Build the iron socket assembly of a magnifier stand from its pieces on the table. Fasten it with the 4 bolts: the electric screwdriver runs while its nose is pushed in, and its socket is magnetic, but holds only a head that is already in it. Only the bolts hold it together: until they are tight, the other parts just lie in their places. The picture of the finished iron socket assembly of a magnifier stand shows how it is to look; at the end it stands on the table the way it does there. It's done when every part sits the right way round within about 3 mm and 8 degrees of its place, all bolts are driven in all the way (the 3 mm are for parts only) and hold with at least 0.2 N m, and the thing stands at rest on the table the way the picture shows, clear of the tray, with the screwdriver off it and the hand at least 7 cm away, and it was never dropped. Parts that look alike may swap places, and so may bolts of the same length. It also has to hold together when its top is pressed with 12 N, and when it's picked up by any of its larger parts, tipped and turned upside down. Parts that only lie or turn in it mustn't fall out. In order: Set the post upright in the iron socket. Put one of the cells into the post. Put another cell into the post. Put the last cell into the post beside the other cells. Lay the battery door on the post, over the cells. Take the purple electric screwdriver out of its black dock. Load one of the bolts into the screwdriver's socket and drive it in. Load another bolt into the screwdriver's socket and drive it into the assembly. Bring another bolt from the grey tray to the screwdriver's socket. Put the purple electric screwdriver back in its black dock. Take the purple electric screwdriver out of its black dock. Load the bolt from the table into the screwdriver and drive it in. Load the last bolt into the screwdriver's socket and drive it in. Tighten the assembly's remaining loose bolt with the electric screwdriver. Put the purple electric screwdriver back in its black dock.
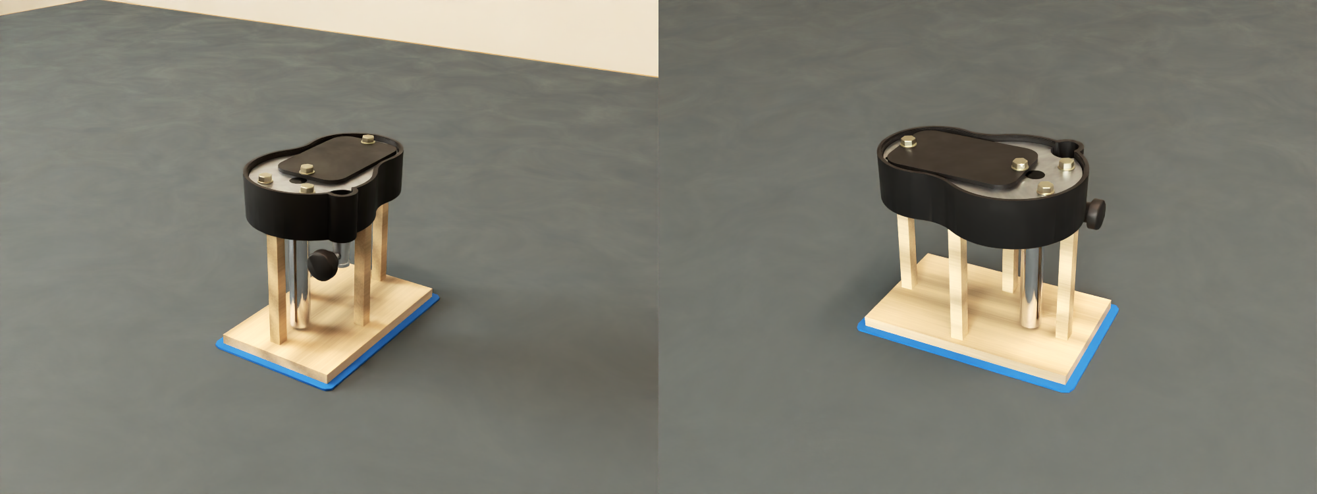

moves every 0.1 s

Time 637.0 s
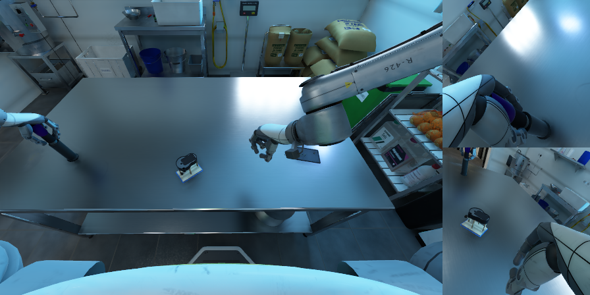C552 R535613331490599495439497579000t518539622i519562624m506547580r489543572e619504307 L325629361493599489466487407024t516467632i525426635m506428634r489456569e354544273 E500552

Lt503466487i498518495m500516494r500500497
Lt502470488r500500497
Lt502471488i498517494r500500497
Lt502471488m499514494r500500497
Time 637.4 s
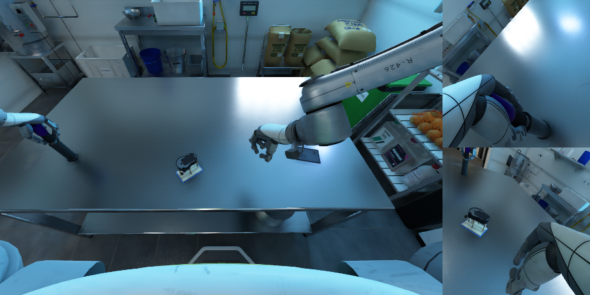C552 R535613331490599495439497579000t518539622i519562624m506547580r489543572e619504307 L325629361493599489466487407021t516466632i525427634m507429634r489456565e354544273 E500552

Lt502471488r500499497
Lt502471488r500499497
Lt502471488
Lt501471488r500499498
Lt501471488
